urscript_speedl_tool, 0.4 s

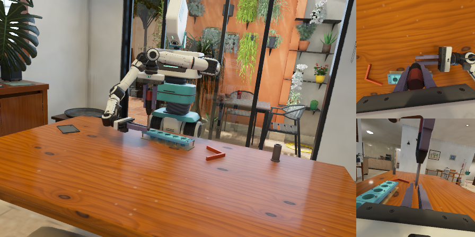R -131 395 1336, 90 0 -43, -43 0 -90, 16. L -123 269 1330, 1 100 1, -94 1 33, 34. Base. Camera 500, 2 23 97, 100 -10 0

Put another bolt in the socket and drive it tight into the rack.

speedl(in_tool([0.000, 0.000, 0.000, 0.00, 0.00, 0.00]), a=5) # right
rq_move(223) # right
speedl(in_tool([-0.009, 0.000, -0.051, 0.00, 0.00, 0.00]), a=5) # left
rq_move(255) # left
set_base([0.000, 0.000, 0.000])
